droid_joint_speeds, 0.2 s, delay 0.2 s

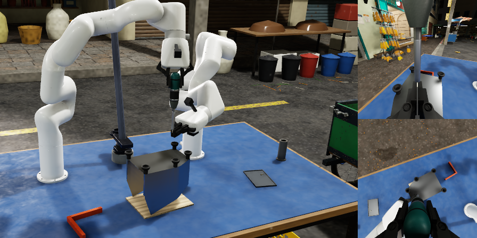R joints 42 9 23 70 -26 98 -101, 392 63 477, 37 -13 -92, -34 -94 -1, 34. L joints 45 -38 -25 165 114 39 -144, 383 84 276, 43 -89 -15, -90 -43 0, 2. Camera 1766 -600 882, -84 42 -34, 43 90 5

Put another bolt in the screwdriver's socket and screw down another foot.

[0.04, 0.08, -0.01, -0.12, -0.03, 0.11, 0.14, 1.00, -0.03, -0.03, 0.14, 0.02, 0.29, -0.08, -0.13, 1.00]
